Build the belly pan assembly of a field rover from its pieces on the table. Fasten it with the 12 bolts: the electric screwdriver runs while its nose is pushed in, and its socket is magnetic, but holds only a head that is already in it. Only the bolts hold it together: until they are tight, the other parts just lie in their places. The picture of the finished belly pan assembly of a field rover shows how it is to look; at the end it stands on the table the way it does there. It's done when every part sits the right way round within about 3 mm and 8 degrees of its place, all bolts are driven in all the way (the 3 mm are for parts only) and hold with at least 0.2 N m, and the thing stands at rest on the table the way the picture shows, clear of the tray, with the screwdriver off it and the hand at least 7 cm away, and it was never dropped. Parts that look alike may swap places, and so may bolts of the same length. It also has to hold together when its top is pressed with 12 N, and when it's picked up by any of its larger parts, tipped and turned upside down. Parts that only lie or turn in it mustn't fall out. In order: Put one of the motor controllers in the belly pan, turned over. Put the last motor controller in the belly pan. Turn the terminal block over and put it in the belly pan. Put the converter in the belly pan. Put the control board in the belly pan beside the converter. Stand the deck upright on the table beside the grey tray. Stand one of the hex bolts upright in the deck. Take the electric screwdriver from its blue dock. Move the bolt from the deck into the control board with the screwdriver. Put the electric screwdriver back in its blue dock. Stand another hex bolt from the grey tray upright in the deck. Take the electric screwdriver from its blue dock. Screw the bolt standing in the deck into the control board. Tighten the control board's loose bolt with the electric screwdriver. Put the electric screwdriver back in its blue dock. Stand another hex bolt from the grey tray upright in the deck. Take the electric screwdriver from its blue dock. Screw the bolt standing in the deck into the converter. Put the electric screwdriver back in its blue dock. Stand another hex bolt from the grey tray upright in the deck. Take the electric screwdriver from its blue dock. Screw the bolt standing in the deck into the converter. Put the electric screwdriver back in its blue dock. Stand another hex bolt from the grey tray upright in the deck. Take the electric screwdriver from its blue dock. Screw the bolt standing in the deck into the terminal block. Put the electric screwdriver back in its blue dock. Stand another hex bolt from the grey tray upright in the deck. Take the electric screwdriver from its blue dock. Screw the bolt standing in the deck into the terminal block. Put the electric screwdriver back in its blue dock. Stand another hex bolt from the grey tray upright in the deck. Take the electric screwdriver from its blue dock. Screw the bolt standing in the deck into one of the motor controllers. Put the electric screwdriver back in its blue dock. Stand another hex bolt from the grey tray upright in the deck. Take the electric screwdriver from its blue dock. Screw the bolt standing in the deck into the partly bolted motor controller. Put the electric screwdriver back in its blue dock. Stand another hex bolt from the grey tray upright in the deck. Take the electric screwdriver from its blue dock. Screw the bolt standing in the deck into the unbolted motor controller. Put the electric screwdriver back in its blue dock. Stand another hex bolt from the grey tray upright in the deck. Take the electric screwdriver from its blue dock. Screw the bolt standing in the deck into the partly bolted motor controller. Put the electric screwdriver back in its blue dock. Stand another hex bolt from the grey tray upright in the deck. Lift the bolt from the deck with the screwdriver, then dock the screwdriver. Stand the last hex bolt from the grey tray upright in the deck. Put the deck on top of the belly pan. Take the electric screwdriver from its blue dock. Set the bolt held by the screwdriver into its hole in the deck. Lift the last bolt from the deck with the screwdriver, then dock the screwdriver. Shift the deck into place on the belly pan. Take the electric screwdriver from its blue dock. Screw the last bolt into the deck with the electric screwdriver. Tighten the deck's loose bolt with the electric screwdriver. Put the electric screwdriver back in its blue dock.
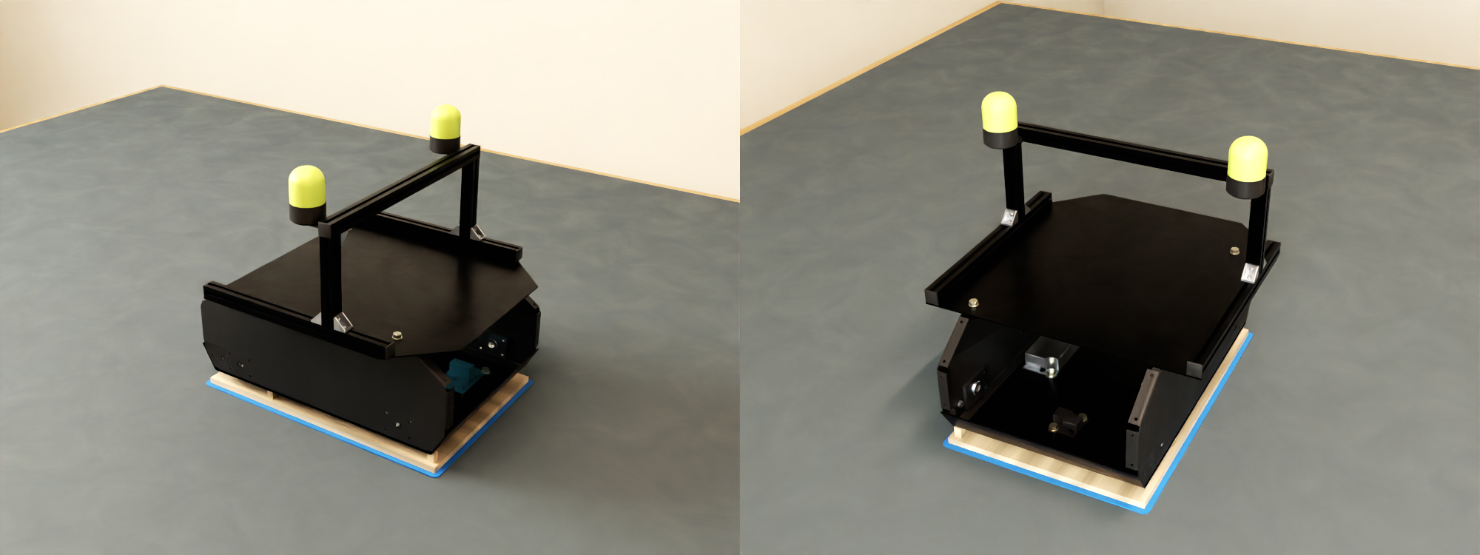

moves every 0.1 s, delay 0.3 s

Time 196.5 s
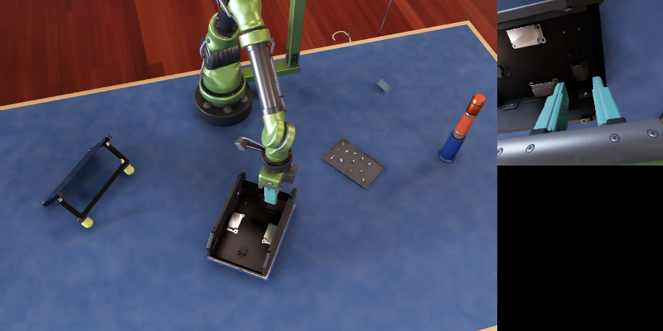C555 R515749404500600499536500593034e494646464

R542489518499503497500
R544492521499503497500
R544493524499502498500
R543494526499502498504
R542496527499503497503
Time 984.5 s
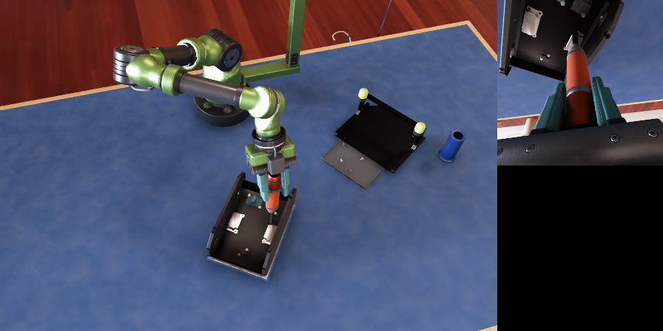C555 R514728389511594466595500530034e437680441

hold
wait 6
R499502500
R500498500
R500495500
R500493500
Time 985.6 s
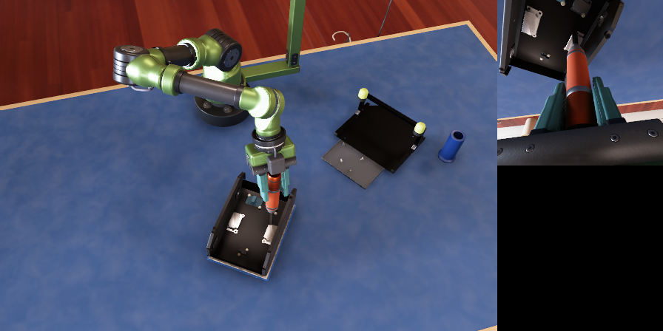C555 R514728389511594466595500531034e437680441

R500491500
R500494500
R500498500
hold
hold
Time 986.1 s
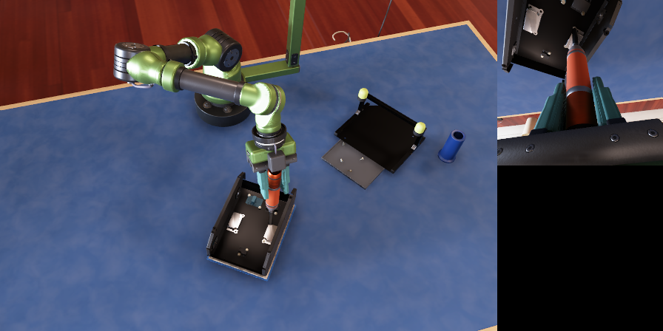C555 R514725389510594466595500530034e438679441

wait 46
R500498500
R500493500e501500499
R500486500
R500476500
R499468500
R501464501
R504464501e510485505
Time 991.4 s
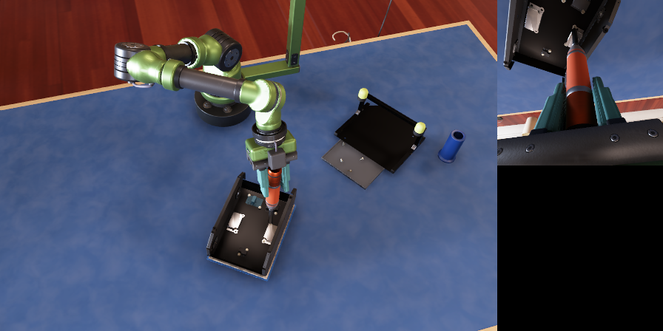C555 R514723389510594466595501530034e438678442

R513470502500497500500
R523479503499494500500
R535489505499492500500
R544495507499490499500
R547498509499490499500e529500484
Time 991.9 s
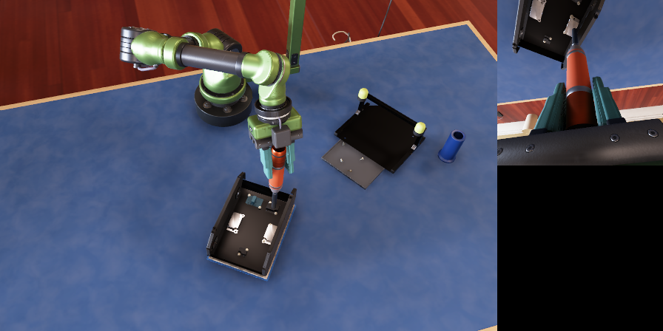C555 R516705390511594467595500532034e443670444

R547499510499489499500
R548501511499489499500
R548501513499489499500e533502488
R548501514499490499500
R547500514499490499500
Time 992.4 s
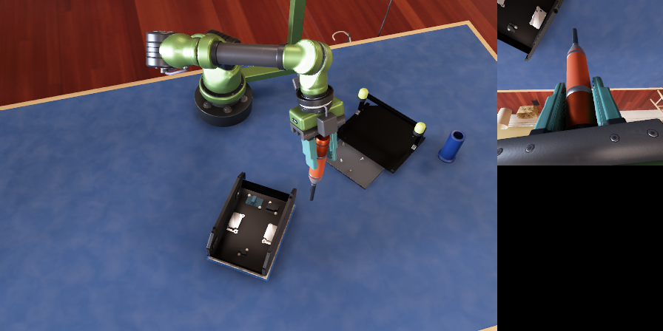C555 R537702393517593468588500547034e458668438

R545499516499490499500e534502494
R544499518499490499500
R544500519499490499500
R544500520499489499500e535504499
R544500521499490499500
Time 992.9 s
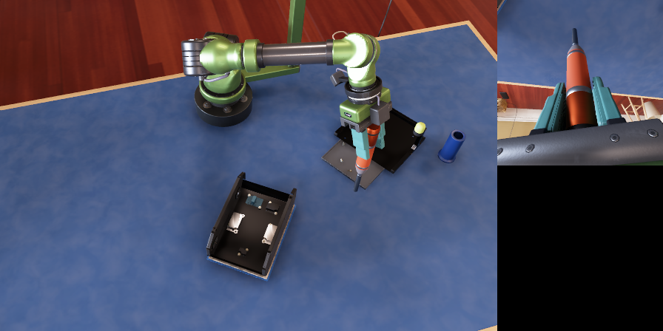C555 R563702400524592470577500563034e477668433

R544500522500490499500
R543498524500490499500e537506506
R542498525499490499500
R541499526499491499500
R541499528499491499500
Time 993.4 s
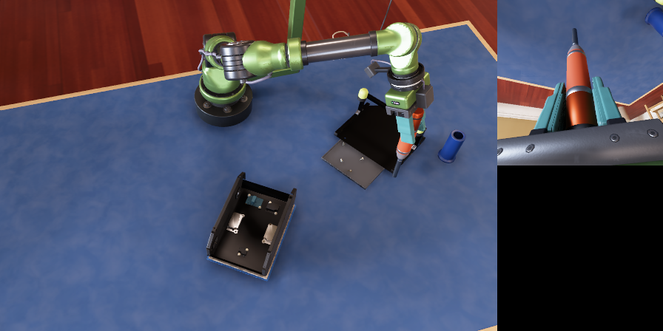C555 R590703413531592475562500578034e497670434

R541499529500490498500
R541499530500490498500e537510518
R539499531500491499500
R537500533499491499500
R534502531499491499500
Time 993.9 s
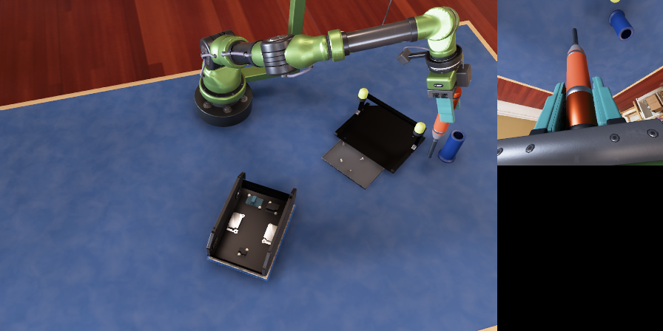C555 R613703428536591481547500588034e518673441

R529505527500493499500
R520512519500495499500
R512519511500497499500
R507523504500499501500
R505525500501500503500e507515497
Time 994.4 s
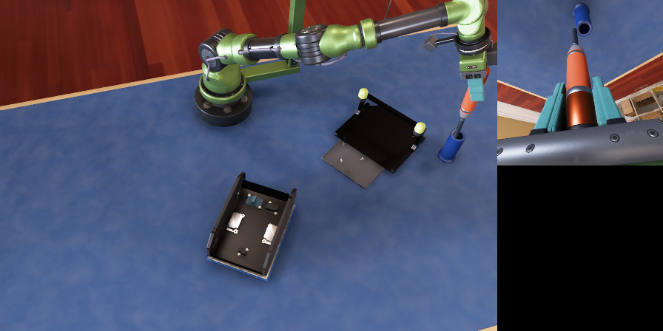C555 R633704444540591487532500595034e536678455

R505524498501500504500
R506522498501500504500
R505519498501500503500
R503517498501500503500
R502513498
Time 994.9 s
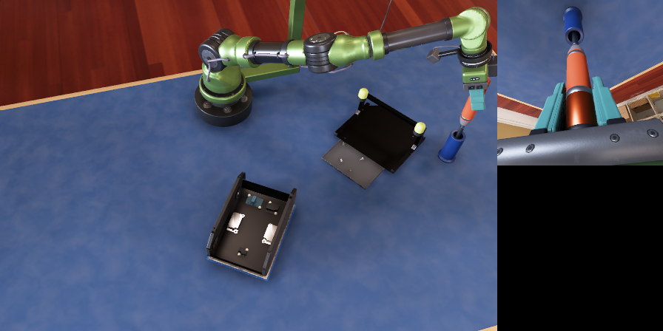C555 R637717447538592489529500596034e541685456

R500512499
R499511500
R500509500
R500506500
R499504500
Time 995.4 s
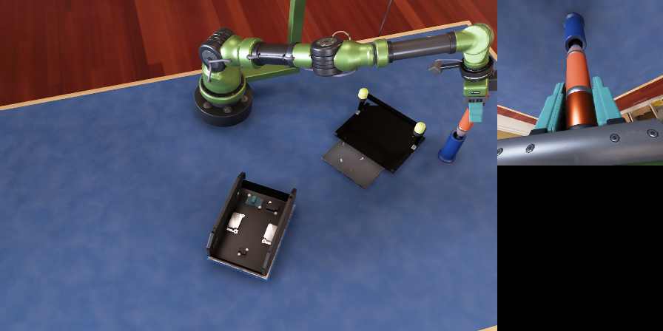C555 R639726446534594490529500596034e544690457

hold
R500500499500500500500
hold
hold
R501499500500500500518
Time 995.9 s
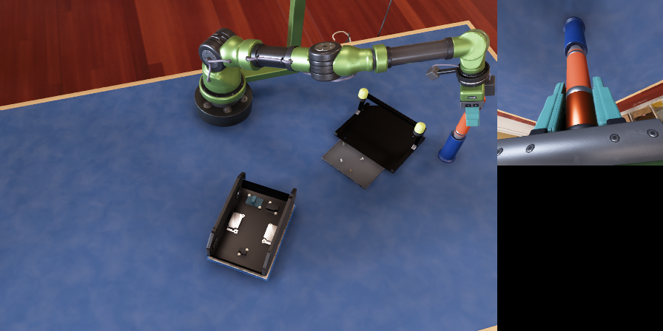C555 R639730446534594490529500596034e543691455

R501500500
hold
hold
hold
hold
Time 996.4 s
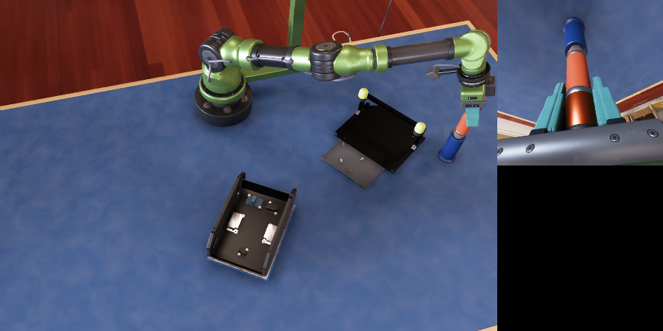C555 R639730446533594491529499596034e544691456

hold
R500495500
R499487500
R496478502
R492472503
R489470503
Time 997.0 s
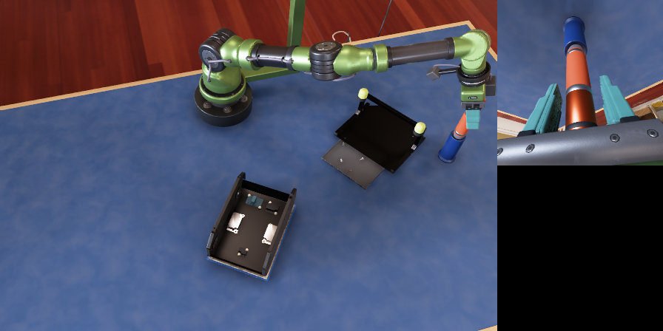C555 R639729446533594490529499596052e544691456

R488472503
R492480503
R496492501
R499499500
hold
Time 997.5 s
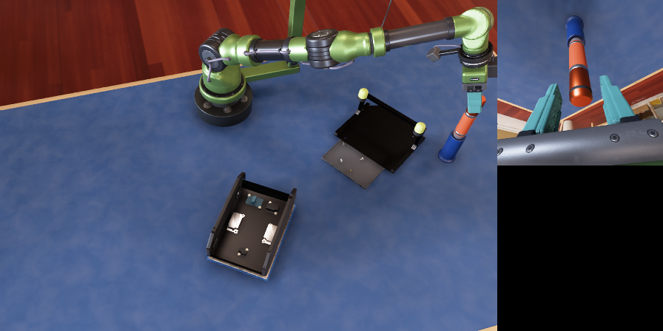C555 R635715448534594490529499596052e541683458

hold
hold
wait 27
R498498499500503500503e499501498
R493495497500510501500
R486491494501519502497
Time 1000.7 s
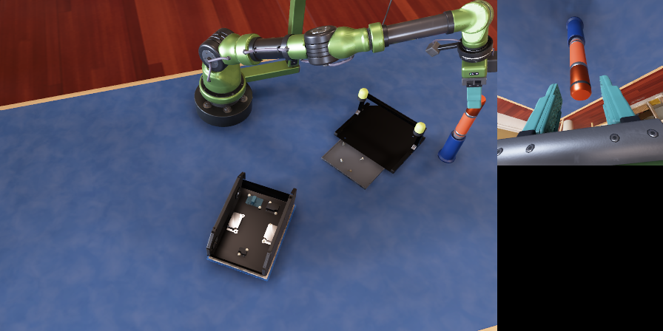C555 R634712448533594490529499596052e540682458

R479487491501529503500
R473487490502537504495
R469491491503541504500e493489501
R468497491504542503490
R468503492505542502500
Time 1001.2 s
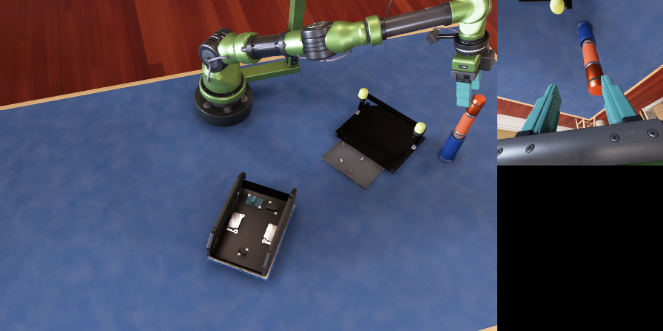C555 R626708445525595481561500580055e538678458

R467508492505543502500
R468513493505543502500e487499484
R469518493505542501496
R469522494505542500500
R469526495505543499500
